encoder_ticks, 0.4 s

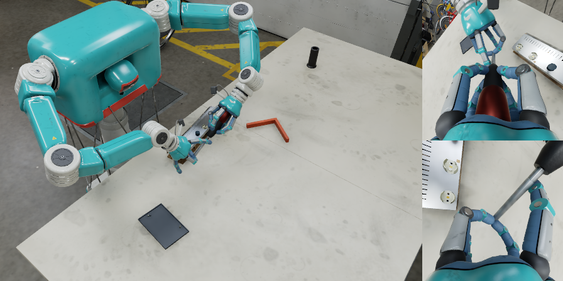R joints 67 40 -74 106 -118 49 -73, 458 -5 77, 24 56 -79, 92 -40 -1, 0, tips 0 -5 110, 75 0 122, 0 6 110, -75 0 122. L joints 82 55 -88 91 -34 46 -158, 477 87 158, -13 -77 -62, -99 6 13, 22, tips 0 19 121, 18 0 122, 0 -17 121, -18 0 121. Torso joints 398. Base. Camera 1098 -713 1091, -45 56 -70, 78 63 0
2816,2500,1211,3257,711,2600,1219,0,0,-5,110,75,0,122,0,6,110,-75,0,122,2981,2679,1052,3085,1658,2575,255,22,0,19,121,18,0,122,0,-17,121,-18,0,121,398,0,0,2048

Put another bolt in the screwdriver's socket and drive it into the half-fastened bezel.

2815,2496,1207,3252,708,2594,1219,0,0,0,106,75,0,121,0,-6,98,-75,0,122,3034,2672,962,3082,1749,2540,541,8,-1,-2,108,-11,6,102,-5,12,101,15,6,97,401,0,0,2048
